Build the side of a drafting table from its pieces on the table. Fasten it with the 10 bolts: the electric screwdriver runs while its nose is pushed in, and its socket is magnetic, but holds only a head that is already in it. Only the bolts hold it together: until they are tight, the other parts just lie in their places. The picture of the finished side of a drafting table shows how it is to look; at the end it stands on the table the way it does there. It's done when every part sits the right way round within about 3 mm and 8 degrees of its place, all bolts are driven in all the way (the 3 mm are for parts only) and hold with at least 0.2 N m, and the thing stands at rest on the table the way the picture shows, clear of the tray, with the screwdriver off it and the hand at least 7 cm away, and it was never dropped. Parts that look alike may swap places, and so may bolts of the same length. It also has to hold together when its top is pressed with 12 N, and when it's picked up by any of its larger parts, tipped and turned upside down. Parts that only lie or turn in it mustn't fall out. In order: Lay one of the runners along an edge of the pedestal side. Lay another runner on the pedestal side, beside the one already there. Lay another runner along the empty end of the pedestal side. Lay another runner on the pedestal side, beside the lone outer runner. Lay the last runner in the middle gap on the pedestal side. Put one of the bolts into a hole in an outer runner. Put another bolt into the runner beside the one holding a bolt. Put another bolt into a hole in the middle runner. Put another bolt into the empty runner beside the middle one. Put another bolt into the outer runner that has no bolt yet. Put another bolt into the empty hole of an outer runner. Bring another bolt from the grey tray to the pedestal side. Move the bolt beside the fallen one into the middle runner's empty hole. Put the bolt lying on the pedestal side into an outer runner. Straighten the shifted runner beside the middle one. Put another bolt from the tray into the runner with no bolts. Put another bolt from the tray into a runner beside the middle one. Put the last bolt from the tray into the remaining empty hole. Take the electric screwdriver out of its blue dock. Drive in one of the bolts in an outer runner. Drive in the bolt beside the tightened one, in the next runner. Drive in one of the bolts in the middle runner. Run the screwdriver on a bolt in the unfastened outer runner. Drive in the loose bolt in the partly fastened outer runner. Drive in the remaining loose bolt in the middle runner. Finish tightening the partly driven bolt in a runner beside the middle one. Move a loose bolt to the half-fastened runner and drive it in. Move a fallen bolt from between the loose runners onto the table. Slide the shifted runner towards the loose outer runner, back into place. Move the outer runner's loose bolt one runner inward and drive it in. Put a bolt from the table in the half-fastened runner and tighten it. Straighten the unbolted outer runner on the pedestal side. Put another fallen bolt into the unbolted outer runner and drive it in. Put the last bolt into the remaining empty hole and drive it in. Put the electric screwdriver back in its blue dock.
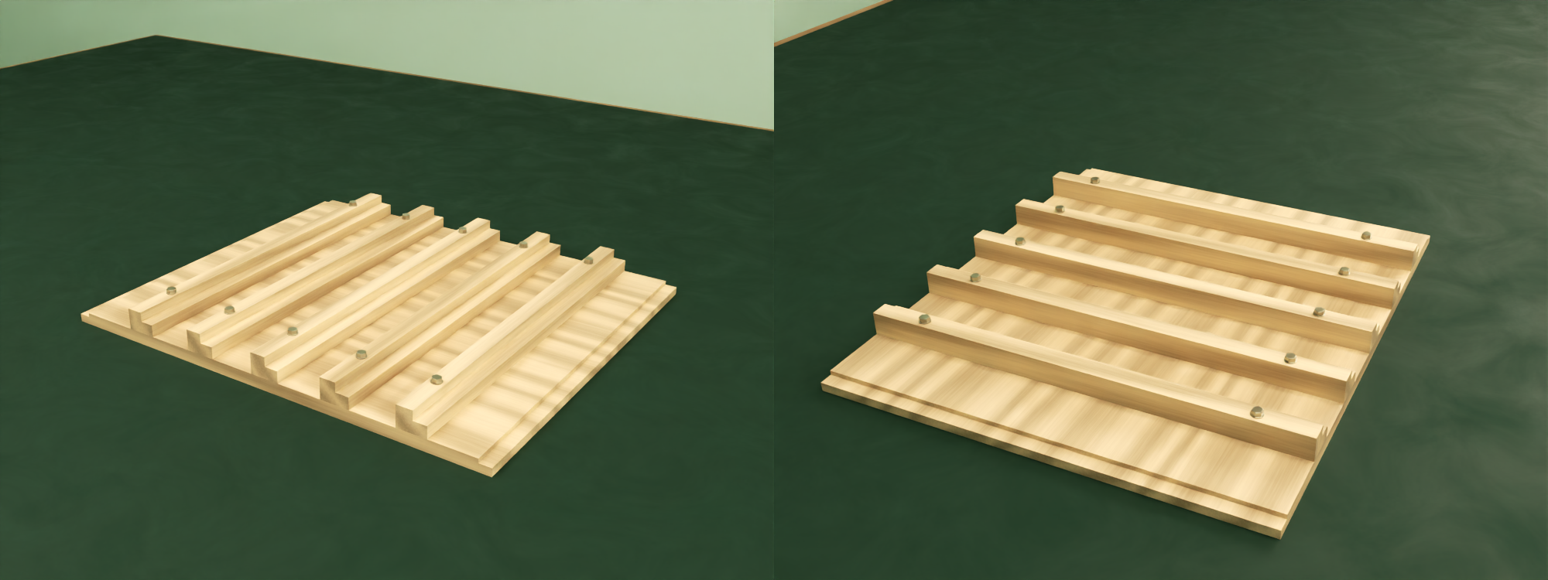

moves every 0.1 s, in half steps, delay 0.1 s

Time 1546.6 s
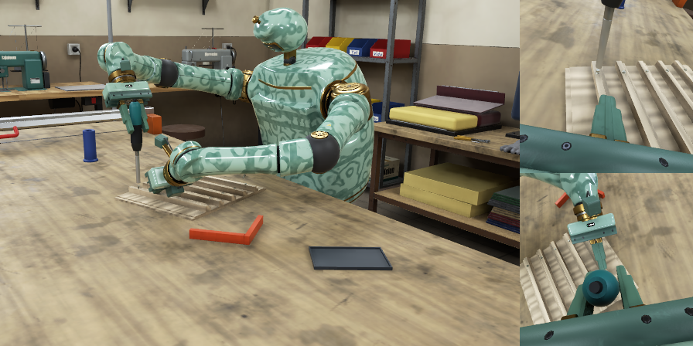C515 R425564581535580450419499442030e425535677 L436600576448552568580502559000e535566544

hold
hold
hold
hold
hold
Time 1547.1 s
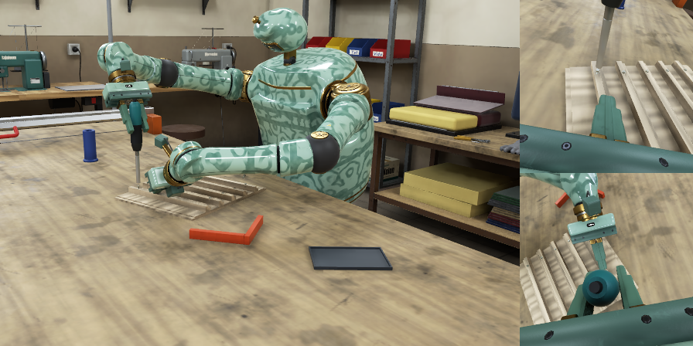C515 R425564581535580450419499442030e425535677 L436600576448552568580502559000e535566544

hold
hold
hold
hold
hold
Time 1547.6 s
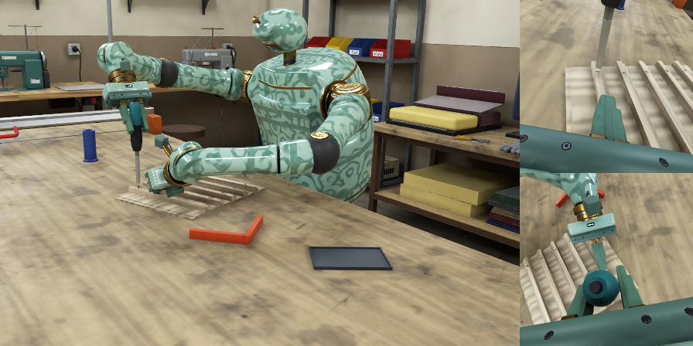C515 R425564581535580450419499442030e425535677 L436600575448551568580502559000e535566544

hold
hold
hold
hold
hold
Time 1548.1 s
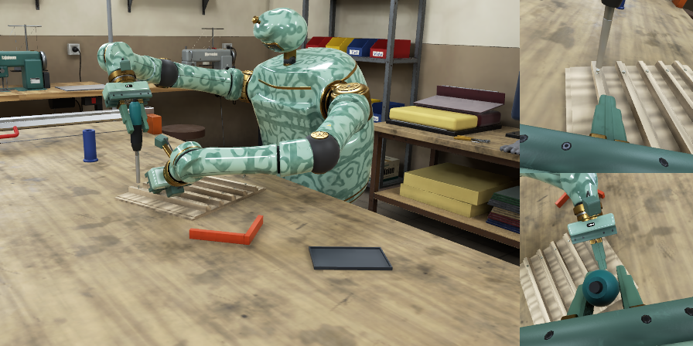C515 R425564581535580450419499442030e425535677 L436600575448552568580502559000e535566544

hold
hold
hold
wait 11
R500502500
R500504500
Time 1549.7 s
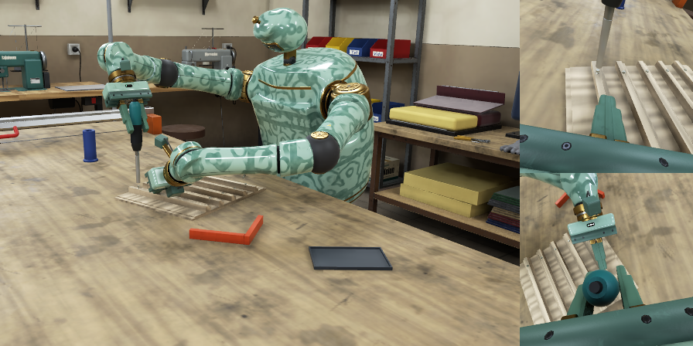C515 R425564581535580450419499442030e425535677 L436600575448552568580503559000e535566544

R500506500
R500506500
R500506500
R500506500
R500506500
